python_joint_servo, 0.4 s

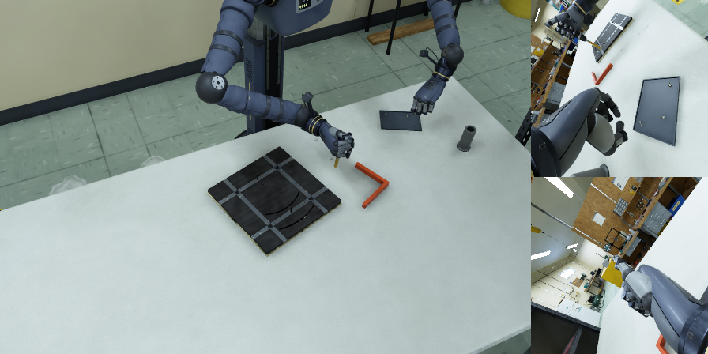R joints 57 56 -100 109 129 63 38, 591 -202 239, 74 67 9, 67 -74 -6, 0, tips 64 96 80, 22 34 62, 5 30 59, -12 27 53, -27 39 71. L joints 60 48 -81 84 -75 50 107, 537 186 76, 14 -1 -99, 2 100 -1, 1, tips 18 -35 106, 18 -59 108, 6 -44 74, -10 -40 66, -21 -39 59. Torso joints 737. Base. Camera 1246 -1119 1369, -49 41 -77, 64 77 0
right.servo_j([0.997, 0.972, -1.744, 1.899, 2.256, 1.097, 0.669])
right.gripper.move(0.000)
right.move_thumb(0.064, 0.096, 0.080)
right.move_index(0.022, 0.034, 0.062)
right.move_middle(0.005, 0.030, 0.059)
right.move_ring(-0.012, 0.027, 0.053)
right.move_little(-0.027, 0.039, 0.071)
left.servo_j([1.040, 0.830, -1.408, 1.459, -1.316, 0.877, 1.868])
left.gripper.move(0.001)
left.move_thumb(0.018, -0.035, 0.106)
left.move_index(0.018, -0.059, 0.108)
left.move_middle(0.006, -0.044, 0.074)
left.move_ring(-0.010, -0.040, 0.066)
left.move_little(-0.021, -0.039, 0.059)
torso.move(0.737)
base.move(0.000, 0.000, 0.000)

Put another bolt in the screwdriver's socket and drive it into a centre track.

right.servo_j([0.979, 1.119, -1.735, 1.858, 2.205, 1.133, 0.711])
right.move_index(0.022, 0.035, 0.061)
right.move_middle(0.005, 0.032, 0.059)
right.move_ring(-0.011, 0.028, 0.051)
right.move_little(-0.028, 0.040, 0.069)
left.servo_j([1.078, 0.784, -1.422, 1.371, -1.315, 0.885, 2.088])
left.move_index(0.018, -0.058, 0.108)
